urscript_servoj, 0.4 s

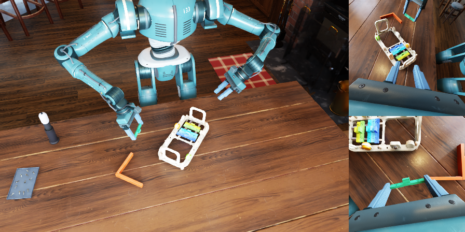R joints 50 66 -70 107 79 -57 -23, 441 -259 104, 20 34 -92, 87 -50 0, 88. L joints 55 61 -63 110 108 -61 -54, 416 144 215, 0 -71 -70, -100 0 0, 36. Torso joints 433. Base. Camera 1286 -341 1074, -66 20 -72, 27 96 2
servoj([0.8694, 1.1522, -1.2176, 1.8705, 1.3802, -0.9906, -0.4077]) # right
rq_move(52) # right
servoj([0.9607, 1.0632, -1.1048, 1.9250, 1.8893, -1.0614, -0.9416]) # left
rq_move(172) # left
set_torso([0.433])
set_base([0.000, 0.000, 0.0000])

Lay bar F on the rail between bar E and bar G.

servoj([0.9009, 1.0089, -1.2316, 1.9334, 1.4041, -0.9555, -0.4608]) # right
rq_move(74) # right
servoj([0.9579, 1.0496, -1.1116, 1.9261, 1.8737, -1.0518, -0.9297]) # left
set_torso([0.434])
set_base([0.000, 0.000, 0.0001])
